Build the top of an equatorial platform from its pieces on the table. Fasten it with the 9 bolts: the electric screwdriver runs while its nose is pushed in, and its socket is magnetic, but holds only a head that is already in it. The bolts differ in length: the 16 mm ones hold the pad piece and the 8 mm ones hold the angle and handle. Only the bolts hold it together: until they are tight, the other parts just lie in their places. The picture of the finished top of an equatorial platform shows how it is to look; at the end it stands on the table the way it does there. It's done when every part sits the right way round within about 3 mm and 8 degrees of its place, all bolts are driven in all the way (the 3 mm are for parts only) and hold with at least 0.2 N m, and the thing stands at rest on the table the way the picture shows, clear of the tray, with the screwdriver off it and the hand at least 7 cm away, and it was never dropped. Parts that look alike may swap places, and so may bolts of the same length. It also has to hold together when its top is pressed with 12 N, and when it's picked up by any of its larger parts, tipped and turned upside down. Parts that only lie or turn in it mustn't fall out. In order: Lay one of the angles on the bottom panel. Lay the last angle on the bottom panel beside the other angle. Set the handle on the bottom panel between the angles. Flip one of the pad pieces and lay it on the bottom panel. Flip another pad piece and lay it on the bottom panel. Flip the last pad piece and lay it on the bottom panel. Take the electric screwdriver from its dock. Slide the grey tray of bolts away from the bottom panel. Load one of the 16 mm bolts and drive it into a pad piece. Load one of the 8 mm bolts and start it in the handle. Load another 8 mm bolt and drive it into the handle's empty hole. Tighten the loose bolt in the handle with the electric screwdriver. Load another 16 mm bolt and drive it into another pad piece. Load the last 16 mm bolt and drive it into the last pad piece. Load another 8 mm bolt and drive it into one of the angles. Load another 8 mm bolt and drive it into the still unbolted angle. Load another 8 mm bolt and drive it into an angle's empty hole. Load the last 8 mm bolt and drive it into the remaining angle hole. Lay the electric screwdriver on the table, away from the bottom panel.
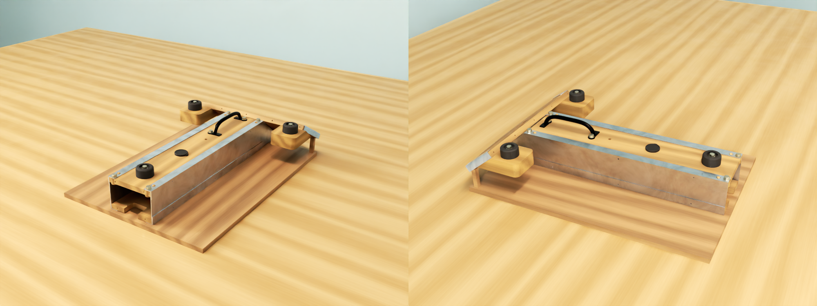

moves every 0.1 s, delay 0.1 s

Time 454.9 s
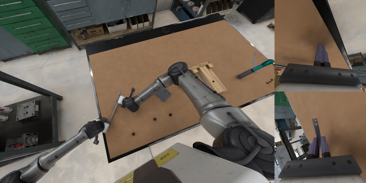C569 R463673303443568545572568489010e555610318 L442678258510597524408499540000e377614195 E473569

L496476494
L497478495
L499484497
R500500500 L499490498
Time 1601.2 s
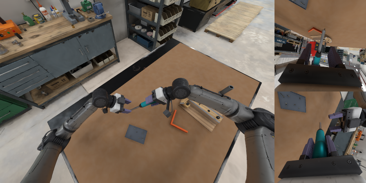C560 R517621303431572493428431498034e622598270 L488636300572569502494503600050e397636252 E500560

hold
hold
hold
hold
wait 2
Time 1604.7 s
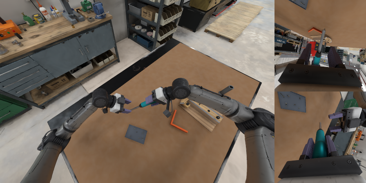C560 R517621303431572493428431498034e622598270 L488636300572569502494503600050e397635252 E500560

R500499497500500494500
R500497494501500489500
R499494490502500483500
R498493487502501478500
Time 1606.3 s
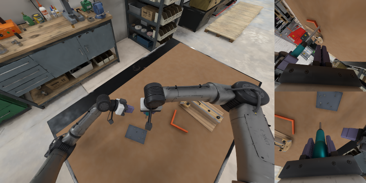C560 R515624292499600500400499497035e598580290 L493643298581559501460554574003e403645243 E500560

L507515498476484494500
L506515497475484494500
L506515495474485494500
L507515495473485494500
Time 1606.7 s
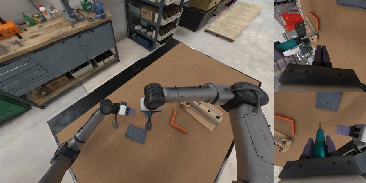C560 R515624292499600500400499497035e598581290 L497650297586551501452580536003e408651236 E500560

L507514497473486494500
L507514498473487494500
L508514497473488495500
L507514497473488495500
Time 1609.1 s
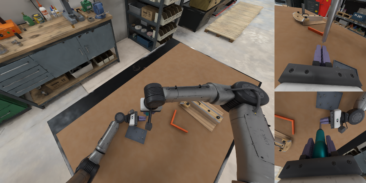C560 R515624292499600500400499497035e598581290 L515674293599513500500499400003e434663218 E500560

hold
hold
hold
hold
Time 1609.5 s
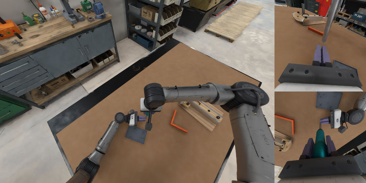C560 R515624292499600500400499497034e598581290 L515674293599513500500500400003e434663218 E500560

hold
hold
hold
hold
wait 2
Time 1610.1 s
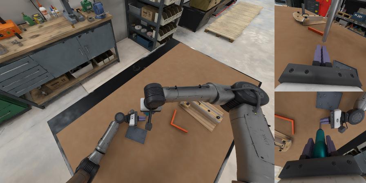C560 R515624292499600500400499497034e598581290 L515674293599513500500500400003e434663218 E500560

hold
hold
hold
hold
hold
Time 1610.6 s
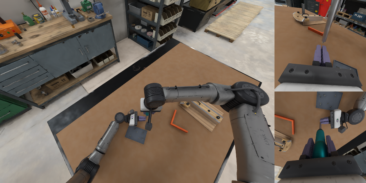C560 R515624292499600500400499497034e598581290 L515674293599513500500500400003e434663218 E500560

hold
hold
hold
hold
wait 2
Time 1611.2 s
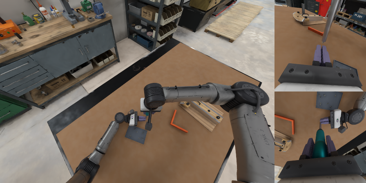C560 R515624292499600500400499497034e598581290 L515674293599513500500500400003e434663218 E500560

hold
hold
hold
hold
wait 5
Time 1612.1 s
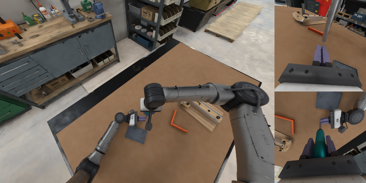C560 R515624292499600500400499497034e598581290 L515674293599513500500500400003e434663218 E500560

hold
hold
hold
hold
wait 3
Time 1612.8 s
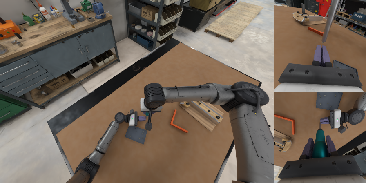C560 R515624292499600500400499497034e598581290 L515674293599513500500500400003e434663218 E500560

hold
hold
hold
hold
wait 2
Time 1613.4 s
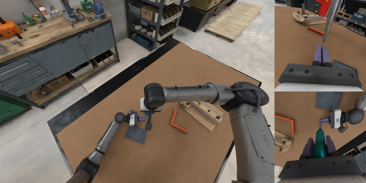C560 R515624292499600500400499497034e598581290 L515674293599513500500500400003e434663218 E500560

hold
hold
hold
hold
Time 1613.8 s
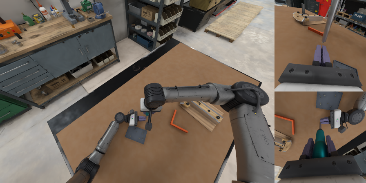C560 R515624292499600500400499497034e598581290 L515674293599513500500500400003e434663218 E500560

hold
hold
hold
hold
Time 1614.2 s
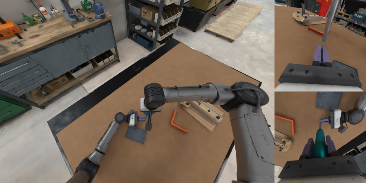C560 R515624292499600500400499497034e598581290 L515674293599513500500500400003e434663218 E500560

hold
hold
hold
hold
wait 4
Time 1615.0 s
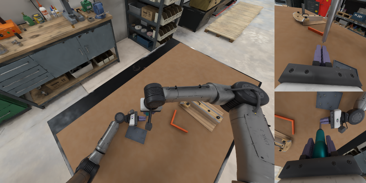C560 R515624292499600500400499497034e598581290 L515674293599513500500500400003e434663218 E500560

hold
hold
hold
hold
hold
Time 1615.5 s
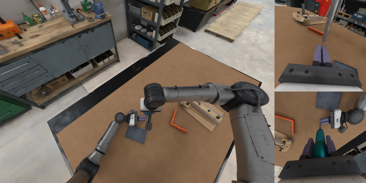C560 R515624292499600500400499497034e598581290 L515674293599513500500500400003e434663218 E500560

hold
hold
hold
hold
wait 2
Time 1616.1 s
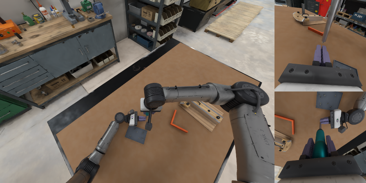C560 R515624292499600500400499497034e598581290 L515674293599513500500500400003e434663218 E500560

hold
hold
hold
hold
hold
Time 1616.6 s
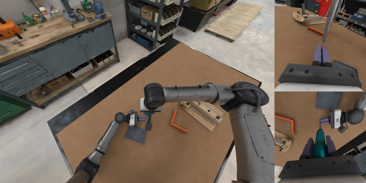C560 R515624292499600500400499497034e598581290 L515674293599513500500500400003e434663218 E500560

hold
hold
hold
hold
hold
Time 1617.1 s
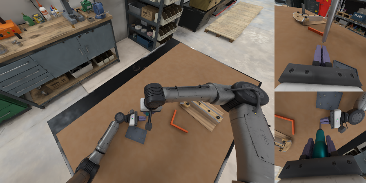C560 R515624292499600500400499497034e598581290 L515674293599513500500500400003e434663218 E500560

hold
hold
hold
hold
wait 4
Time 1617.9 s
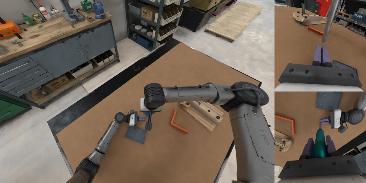C560 R515624292499600500400499497034e598581290 L515674293599513500500500400003e434663218 E500560

hold
hold
hold
hold
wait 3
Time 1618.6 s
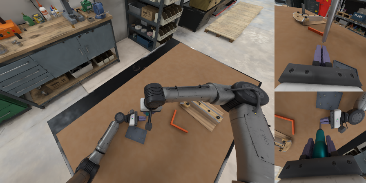C560 R515624292499600500400499497034e598581290 L515674293599513500500500400003e434663218 E500560

hold
hold
hold
hold
hold
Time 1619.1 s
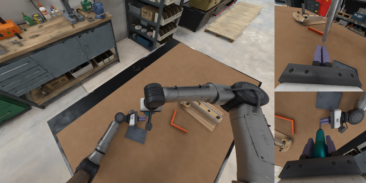C560 R515624292499600500400499497034e598581290 L515674293599513500500500400003e434663218 E500560

hold
hold
hold
hold
hold
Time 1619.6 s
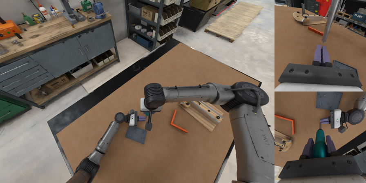C560 R515624292499600500400499497034e598581290 L515674293599513500500500400003e434663218 E500560

hold
hold
hold
hold
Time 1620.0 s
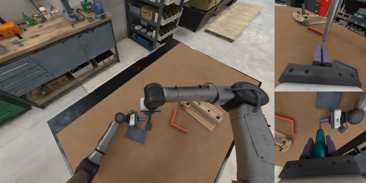C560 R515624292499600500400499497034e598581290 L515674293599513500500500400003e434663218 E500560

hold
hold
hold
hold
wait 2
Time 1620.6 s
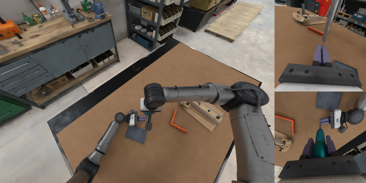C560 R515624292499600500400499497034e598581290 L515674293599513500500500400003e434663218 E500560

hold
hold
hold
hold
hold
